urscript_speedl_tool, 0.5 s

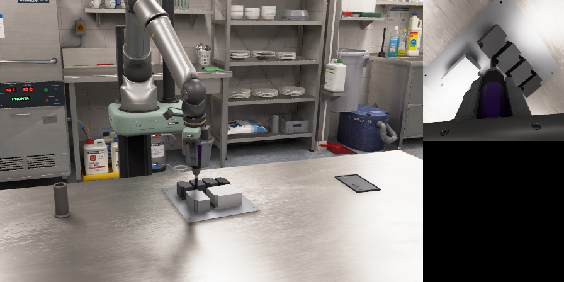R -42 449 1294, 3 99 14, 23 -15 96, 31. Base. Camera 595, 0 29 96, 100 -2 0

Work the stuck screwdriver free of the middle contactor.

speedl(in_tool([-0.001, -0.001, 0.000, -0.01, 0.01, 0.00]), a=5)
rq_move(255)
set_base([0.000, 0.000, 0.000])
